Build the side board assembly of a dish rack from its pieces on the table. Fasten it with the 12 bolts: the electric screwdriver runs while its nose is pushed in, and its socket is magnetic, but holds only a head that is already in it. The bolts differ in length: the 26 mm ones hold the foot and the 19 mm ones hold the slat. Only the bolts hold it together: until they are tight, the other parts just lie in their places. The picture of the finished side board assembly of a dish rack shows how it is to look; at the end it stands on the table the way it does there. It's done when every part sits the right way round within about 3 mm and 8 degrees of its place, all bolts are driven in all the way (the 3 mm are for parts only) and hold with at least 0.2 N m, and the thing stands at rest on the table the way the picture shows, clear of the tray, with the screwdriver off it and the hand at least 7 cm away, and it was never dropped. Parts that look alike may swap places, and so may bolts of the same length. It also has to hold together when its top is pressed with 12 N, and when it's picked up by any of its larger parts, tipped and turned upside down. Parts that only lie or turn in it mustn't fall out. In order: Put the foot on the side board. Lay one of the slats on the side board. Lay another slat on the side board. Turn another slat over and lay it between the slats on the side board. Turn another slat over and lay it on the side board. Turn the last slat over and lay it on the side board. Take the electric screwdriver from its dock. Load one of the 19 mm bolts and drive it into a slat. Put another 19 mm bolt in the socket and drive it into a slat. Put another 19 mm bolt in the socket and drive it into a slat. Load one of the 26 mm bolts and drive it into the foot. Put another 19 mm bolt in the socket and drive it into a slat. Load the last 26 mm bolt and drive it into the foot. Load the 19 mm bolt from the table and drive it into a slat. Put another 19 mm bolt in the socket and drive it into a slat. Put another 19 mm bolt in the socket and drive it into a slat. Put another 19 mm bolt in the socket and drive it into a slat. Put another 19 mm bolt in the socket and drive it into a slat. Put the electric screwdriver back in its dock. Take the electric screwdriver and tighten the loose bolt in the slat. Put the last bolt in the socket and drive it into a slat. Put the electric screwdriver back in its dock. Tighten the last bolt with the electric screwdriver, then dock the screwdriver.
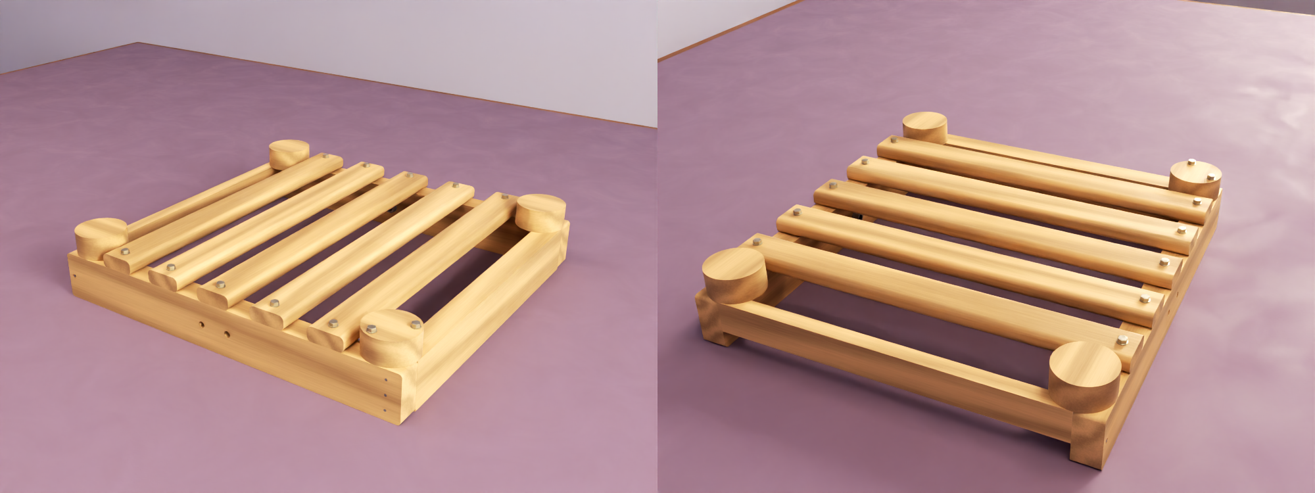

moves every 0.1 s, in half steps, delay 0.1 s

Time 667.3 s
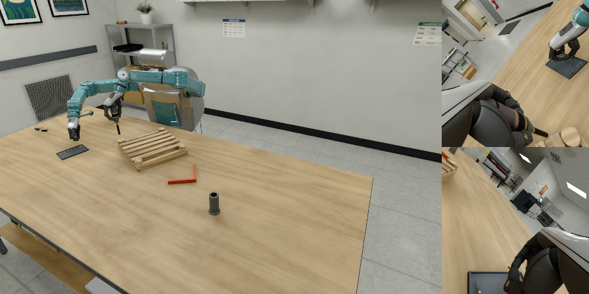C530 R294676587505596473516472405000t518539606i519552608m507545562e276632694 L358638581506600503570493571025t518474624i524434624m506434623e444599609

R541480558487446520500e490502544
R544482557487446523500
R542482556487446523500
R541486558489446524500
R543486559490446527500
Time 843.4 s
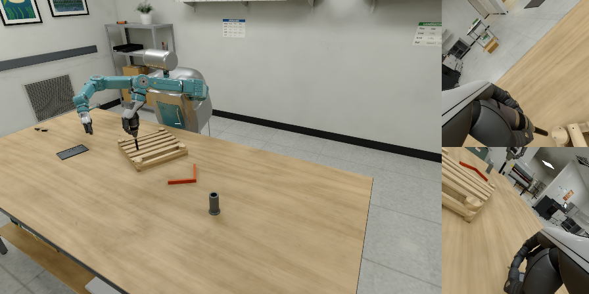C530 R308675605511598485534482408000t518539606i520552608m507545563e289626704 L397636533507600506546492588025t520473623i523432624m506433624e465604589

R531478551477444514500e493516541 L493494510502502501500
R530482553476444515500 L486494517504506501500
R532482554476442518500 L479492529508510503500
R532484557477442521500 L468488541511512505500
R532486557479444522500 L459486552514516504500
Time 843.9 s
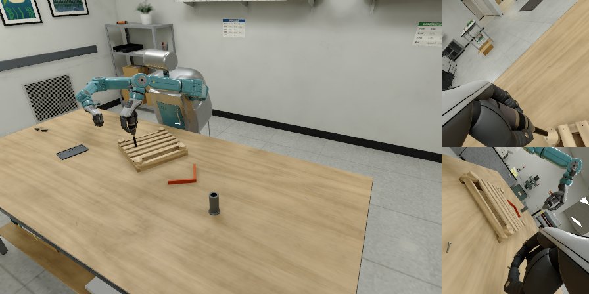C530 R316669619508595468578474443000t518539606i520551608m507545563e287631715 L393635538506599510551489585025t520473623i523432624m506433624e464604589

R532488554480448520500t501504498 L451486561517520507500
R528490549481452521500e499494523 L443486568521522509500e473496504
R525492545484456521500 L442488574520522510500
R520492542485460519500 L441490576520522510500
R518492538486464517500i500496497 L440492578521522511500
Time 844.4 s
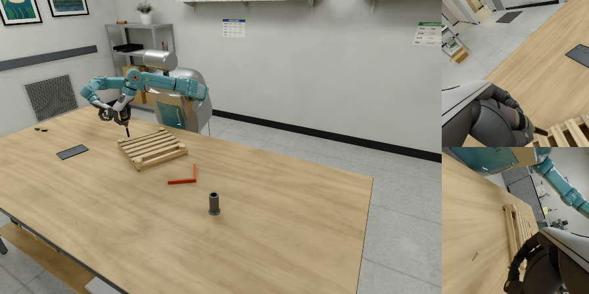C530 R323666632507589455598486486000t518539606i520551608m507545563e287631723 L379632556502597525567480572025t520473623i523432624m506433624e458604590

R516496534487468516500 L437492578520522513500
R516498530488474514500 L437494578520522513500e469508504
R515498524491478513500e501496513 L439496579522522514500
R511496519492482512500 L441498579521520516500
R511494517493486510500 L442496581520520518500
